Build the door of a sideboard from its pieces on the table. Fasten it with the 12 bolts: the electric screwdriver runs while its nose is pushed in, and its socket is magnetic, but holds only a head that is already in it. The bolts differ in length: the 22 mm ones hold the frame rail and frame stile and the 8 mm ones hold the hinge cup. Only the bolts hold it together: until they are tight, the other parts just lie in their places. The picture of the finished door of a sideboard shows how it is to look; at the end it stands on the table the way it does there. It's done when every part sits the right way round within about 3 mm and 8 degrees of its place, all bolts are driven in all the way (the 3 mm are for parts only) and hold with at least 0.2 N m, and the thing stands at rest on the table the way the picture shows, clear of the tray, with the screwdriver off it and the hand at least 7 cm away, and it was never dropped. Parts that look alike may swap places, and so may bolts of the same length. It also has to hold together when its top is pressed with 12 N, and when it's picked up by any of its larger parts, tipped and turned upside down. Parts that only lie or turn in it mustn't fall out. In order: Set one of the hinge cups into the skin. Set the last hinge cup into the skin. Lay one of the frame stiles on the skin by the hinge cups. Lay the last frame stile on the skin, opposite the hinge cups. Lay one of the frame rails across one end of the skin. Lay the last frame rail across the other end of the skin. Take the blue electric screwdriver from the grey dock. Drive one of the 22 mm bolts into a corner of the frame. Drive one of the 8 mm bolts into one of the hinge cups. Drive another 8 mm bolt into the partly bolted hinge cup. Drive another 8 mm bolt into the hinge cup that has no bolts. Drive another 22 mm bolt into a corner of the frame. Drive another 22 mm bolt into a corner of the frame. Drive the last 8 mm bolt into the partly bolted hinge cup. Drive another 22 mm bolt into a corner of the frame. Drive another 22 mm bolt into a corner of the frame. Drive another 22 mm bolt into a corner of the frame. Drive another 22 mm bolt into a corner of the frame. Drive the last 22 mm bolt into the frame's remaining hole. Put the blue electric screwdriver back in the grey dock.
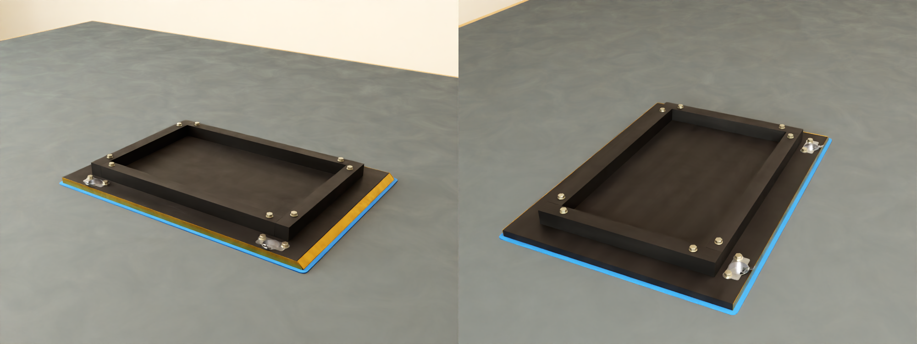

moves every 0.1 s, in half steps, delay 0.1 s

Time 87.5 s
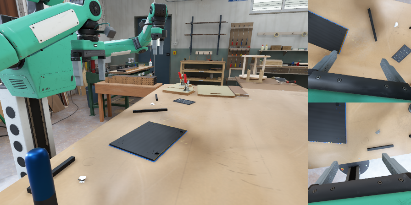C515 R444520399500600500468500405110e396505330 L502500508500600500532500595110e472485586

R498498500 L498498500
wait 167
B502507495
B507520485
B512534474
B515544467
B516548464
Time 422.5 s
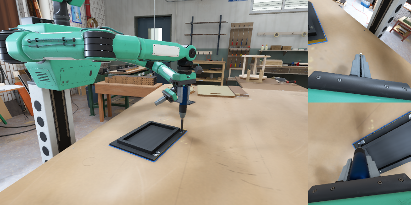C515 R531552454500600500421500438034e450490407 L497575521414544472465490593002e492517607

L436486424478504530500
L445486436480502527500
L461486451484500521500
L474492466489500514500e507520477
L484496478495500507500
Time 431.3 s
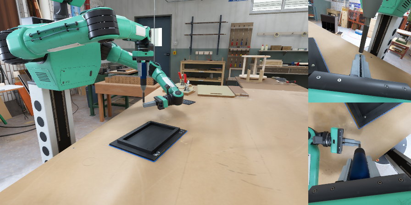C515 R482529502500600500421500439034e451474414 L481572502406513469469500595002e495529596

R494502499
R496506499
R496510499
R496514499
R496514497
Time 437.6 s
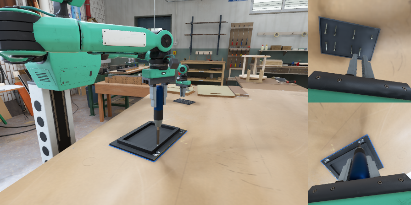C515 R500542405500600500421500438034e417485361 L555584603500600500427500568012e471499633

hold
hold
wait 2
R496500499
R496512501
R496524501
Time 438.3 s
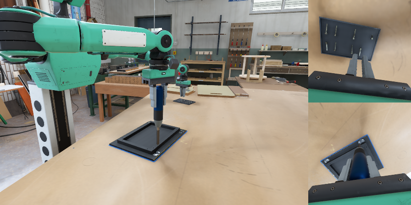C515 R500543405500600500421500438034e417485361 L555584602500600500427500568012e471499633

R496524501
R496520501
R496510501
R496502501
R496500499
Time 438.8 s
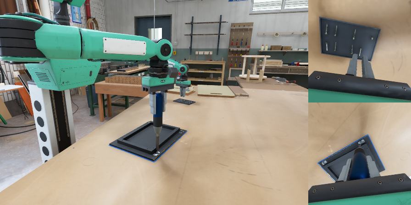C515 R499549406500600500421500438034e417488361 L555584602500600500427500568012e471499633

hold
R498500498
hold
hold
R498502500
hold
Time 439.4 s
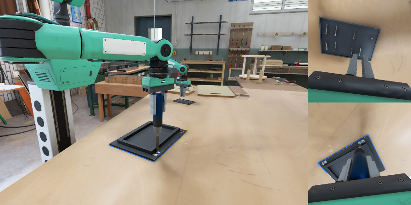C515 R499549406500600500421500438034e417489361 L555584602501600500427500568012e471499633

R498504500
hold
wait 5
R498498498
R498492498
R498492498
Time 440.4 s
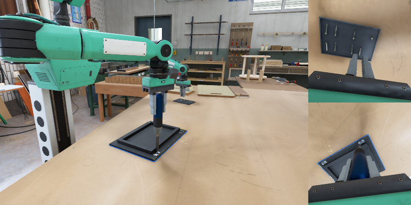C515 R500549406499600500421499438034e417489361 L555584602501600500427500568012e472499632

hold
hold
hold
R498498500
hold
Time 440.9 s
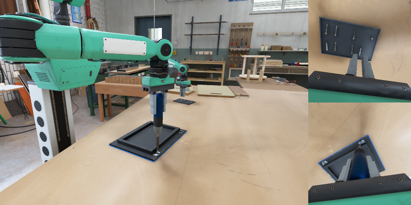C515 R500549406500600500421500438034e417488361 L555584602501600500427500568012e471499633

R496500499
R496500499
R496500499
hold
hold
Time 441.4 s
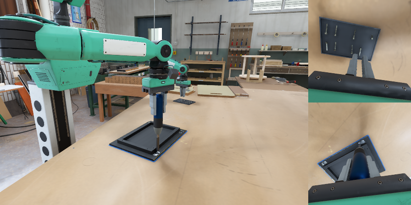C515 R500550405500600500421500438034e417489361 L555584602500600500427500568012e471499633

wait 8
L498500500
L498506500500498500500
L496516499500496500500
L496528499500492500500e515504489
R498498500 L498532500500492500500
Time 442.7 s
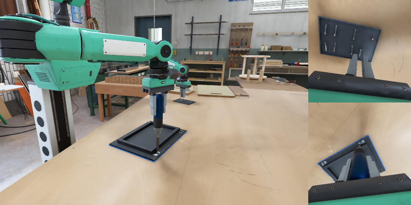C515 R500550405500600500421500438034e417489361 L555586602500600500426500567012e472499632

R498500500 L498524500
R498502500 L498510498
R498502500 L498502500
R498506502
R498512500
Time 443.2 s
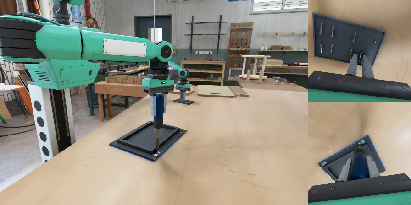C515 R500550406500600500421500438034e417488362 L555591602500600500423500564012e474500631

R498514500
R498512500
hold
hold
hold
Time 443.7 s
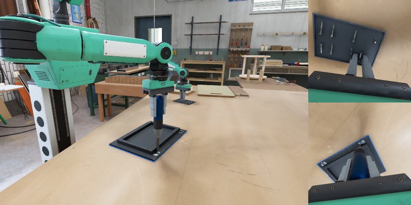C515 R500551406500600499421500438034e418489362 L555591602500600500423500564012e474500631

hold
hold
L498502500500500500495
hold
L498504498500500500497
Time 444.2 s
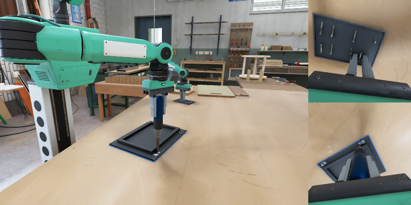C515 R500551406500600499421500438034e418489362 L555591602500600500423500564005e474500631

hold
hold
hold
hold
hold
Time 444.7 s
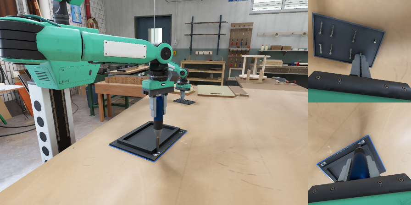C515 R500551406500600499421500438034e418489362 L555591603500600500423500564002e474500631

hold
hold
hold
hold
hold
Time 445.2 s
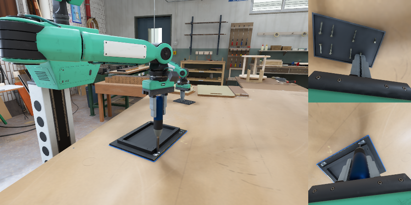C515 R500552406500600499421500438034e418489362 L555591603500600500423500564002e474500631

hold
R498502500 L498498498
R498496500 L499492496
R496496499 L499478496
L495464497
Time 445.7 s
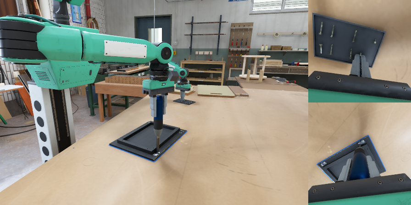C515 R500551406499600499421499438034e418489362 L555591602500600500423500564002e474500631

R496506497 L480462480498504508500
R498512498 L462470456494508519500
R498514498 L449480431488510528500
L440490414485512534500
L435492409485514536500
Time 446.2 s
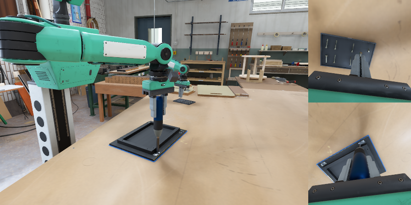C515 R500552406500600500421500438034e418489362 L548583593488599496427494568002e474499631

L433490409485514536500
L434488411483514533500
R498508500 L436490414481512533500e528514473
L434490413481512535500
L432488411481512535500
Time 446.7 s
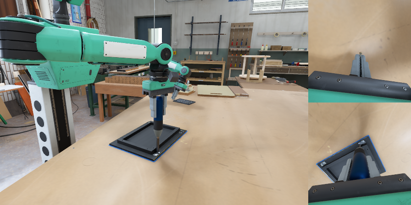C515 R500552406500600500422500438035e418489362 L530581570456588486440483578002e480503625

L434488411479510533500
L438488414479510533500
L438488414477510532500
L440488414477508532500e528528463
L440486413477508532500
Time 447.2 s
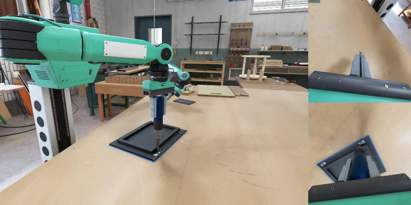C515 R500552406500600500421499438035e418489362 L512578546429566477455482587002e486510617

L440486413477508532500
L436486412477506532500
L436486412475504532500
L438486412476504530500
L442484413476502530500e516544452
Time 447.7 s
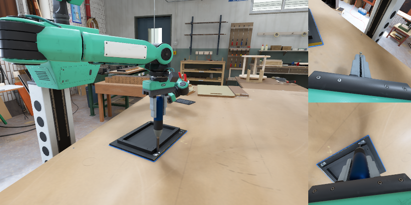C515 R500552406500600500421499438035e418489362 L495575522411535471466489593002e491521606

L448486424478502528500
L457488440481500523500
L468492457487500516500
L481494472492500509500
L491498486497500505500
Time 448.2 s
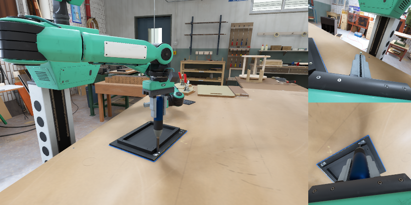C515 R500552406500600500421499438035e418489362 L482572504405508469469499595002e493531596

L497500495
hold
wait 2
L498498500
hold
R498506500
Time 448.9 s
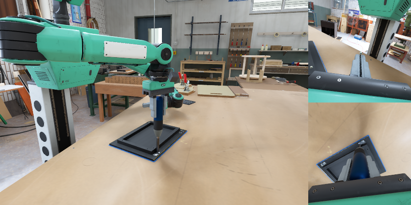C515 R500552406500600500421499438035e418489362 L481572502405505469469500595002e493533595

R498500500
R498490500
R498478500
R498466502
R496448507
R490448520
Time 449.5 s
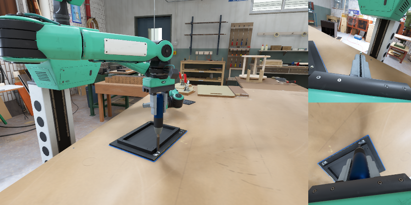C515 R500548406500600500421500438035e418488362 L481572502405505469469500595002e493533595

R487454536
R484464558
R482472582
R481476596
R480478600
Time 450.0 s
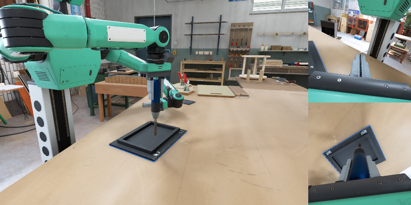C515 R497538419500600500421500438035e421482365 L481572502405505469469500595002e493533595

R478478600
R479476596e538482544
R479476596
R479480596
R478482598
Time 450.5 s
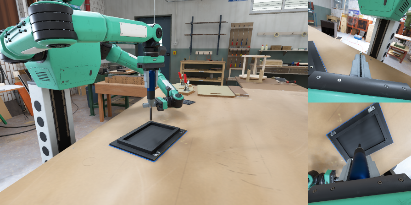C515 R493532446500600499421500439035e431478376 L481572502405505469469500595002e493533595

R481482596
R481480594
R481478594
R479478594
R479478594
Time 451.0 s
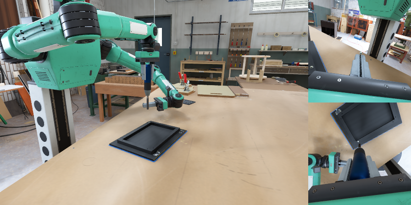C515 R488528473500600499421500439035e442475393 L481572502405505469469500595002e493533595

R477476593
R477476593
R480486578
R486502550
R491510523
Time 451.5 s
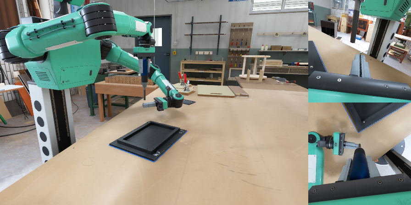C515 R484523499500600499421499439035e450471412 L481572502405505469469500595002e493533595

R495512505
R494508499
hold
hold
hold
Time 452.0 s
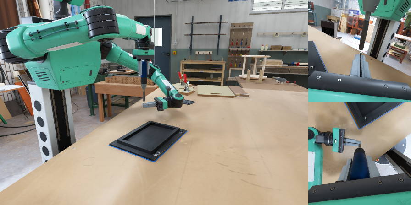C515 R483526502500600500421500439035e451473414 L481572502405505469469500595002e493533595

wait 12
R496498499
R492502500
R490504500
R490504500
R494504501
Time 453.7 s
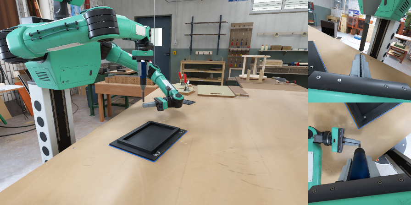C515 R482528502500600500421500438035e451473414 L481572502405505469469500595002e493533595

R496502499
R498504498
R496508497
R496514497
R496518497
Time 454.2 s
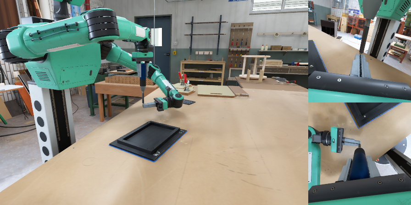C515 R481530502500600500421500438035e451474414 L481572502405506469469499595002e493533595

R496516497
L498490500498500502500
hold
R496504497
R496500497
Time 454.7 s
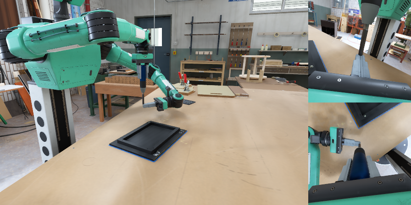C515 R481532502500600500421500438034e451475414 L481572502405506469469500595000e493533595

R496494497
R496494497
hold
R496500499
hold
hold
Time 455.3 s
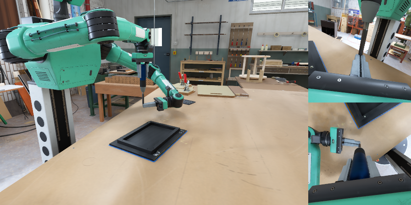C515 R481531502500600500421500438034e451475414 L481572502405505469469500595002e493533595

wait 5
L498498500500500500514
L498498500500500500507
hold
L496496499
L498496500
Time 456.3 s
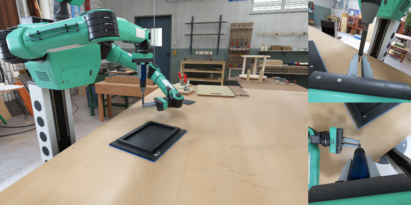C515 R481531502500600500421500438034e451475414 L481572502405505469469500595010e493533595

L504498501
L513498505
R494492499 L524498511
R493486493e497490493 L536498524503500495500
R494484478 L548502544513500484500
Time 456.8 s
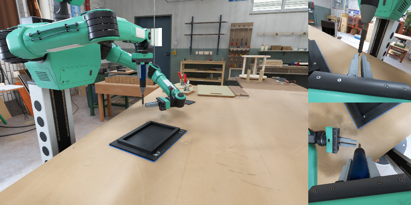C515 R481531502500600500421500438034e451475414 L485572504405506469469500595008e493532595

R498486457 L557504562522498474500
R506492432 L564506568523498468500
R514496411 L569506571523496466500e505452527
R518498402 L569508571525496466500
R516496401 L569508573525496466500
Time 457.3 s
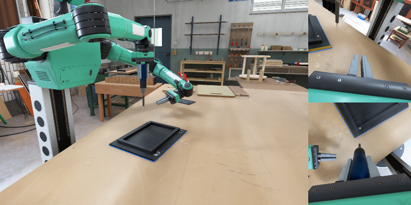C515 R483529485500600500421500438034e446474401 L504574521412536471465490593008e494522602

R514494401 L569508573523494466500
R513496403 L571508573523494466500
R514498401 L570508577524494464500
R516500401 L570506577524492464500e494468519
R515498403 L569504575521490465500
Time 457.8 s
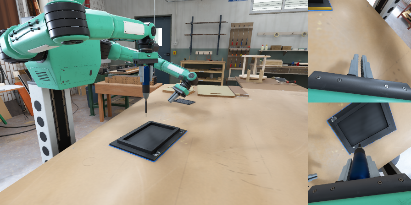C515 R488530457500600500421500438034e436476382 L524576542431569477455483588008e492512609

R513496403 L569504573521490465500
R514496401 L571506571522490464500
R514498401e462502458 L574504570520490463500
R514500401 L575500572518490463500
R511500402 L577498575518488463500
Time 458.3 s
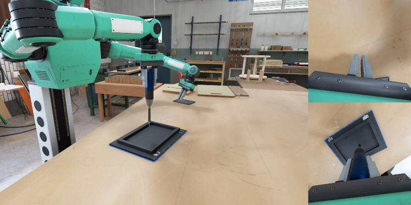C515 R492530430500600500421500438034e424478368 L546578562460591487441485580008e489505614

R511500402 L575500574518488463500
R514500411 L575498574516488462500
R509506433 L571498571515488464500
R504512458 L561504561513488468500
R502514482 L537516538506492479500
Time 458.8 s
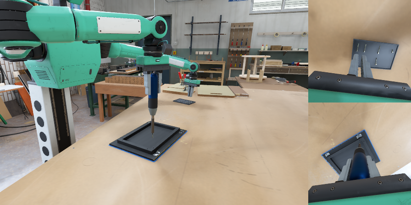C515 R495532407500600500421500438034e415480360 L567578582493600498429496571008e486502618

R500512498 L517522518504498489500
R498508502 L505520503
R496504499 L500512500500500498500
R496498499
L496498499
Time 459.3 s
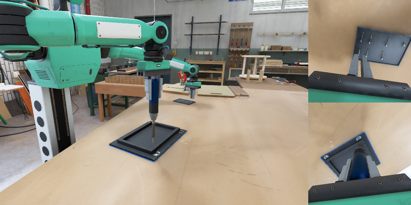C515 R495536406500600500421500438034e414482359 L571583586501600500428500569008e486504618

hold
hold
hold
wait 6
R498502500
R498512502
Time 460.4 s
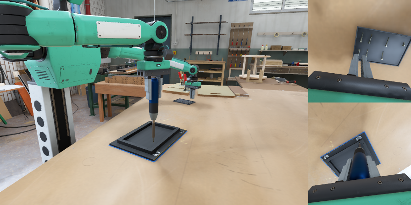C515 R496536406500600500421500438034e414482359 L571583586501600500428500569008e486504618

R498520502
R498520502
R496516501
R496508501
R496502499
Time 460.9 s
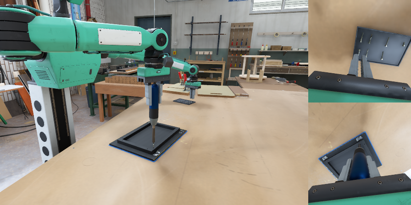C515 R496541407500600500421500438034e415485360 L571583586501600500428500569008e486504618

hold
hold
R498498500
hold
R498498500
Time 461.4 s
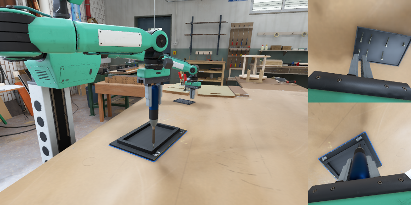C515 R496542407500600500421500438034e415485359 L571583586501600500428500569008e486504618

R496498499
R496500499
hold
hold
hold
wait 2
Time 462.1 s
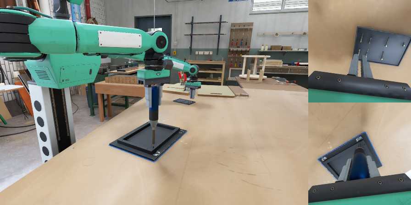C515 R496543407500600500421500438034e415486359 L571583586501600500428500569008e486504618

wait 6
R498500500 L498500500
R498506500 L500508500
R496508499 L502518502500498500500
R498504500 L502526502
R498502500 L498524502
R496500499 L497514504500500500500
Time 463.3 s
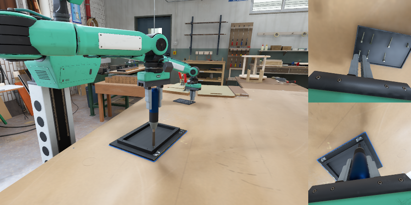C515 R496545407500600500421500438034e415487360 L572588587500600500427500568008e487506617

R496502499 L498506502
R496502499 L498506500
R498506500 L498504500
R498514500 L498502500
R498514500
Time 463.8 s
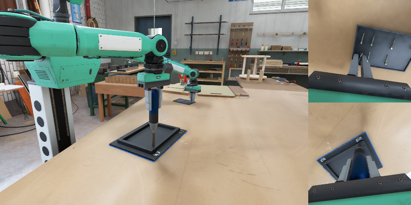C515 R496546407500600499421500438034e415487360 L572591587500600500427500568008e487507616

hold
hold
hold
hold
hold
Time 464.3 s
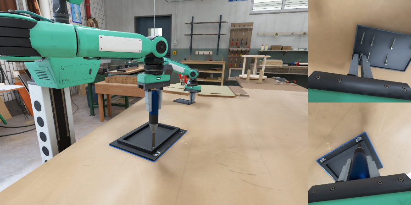C515 R496546407500600499421499438034e415488360 L572591587500600500427500568008e487507616

L498504500500500500497
hold
hold
L498504498500500500497
hold
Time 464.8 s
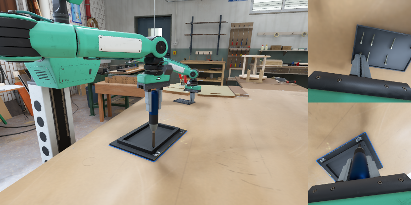C515 R496547407500600499421500438034e415488360 L572591587500600500427500568002e487507616

hold
hold
hold
hold
hold
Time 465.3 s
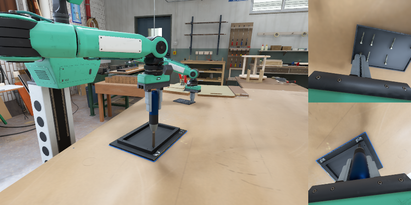C515 R496547407500600499421500438034e415488360 L572591587500600500427500568002e487507616

hold
hold
hold
hold
hold
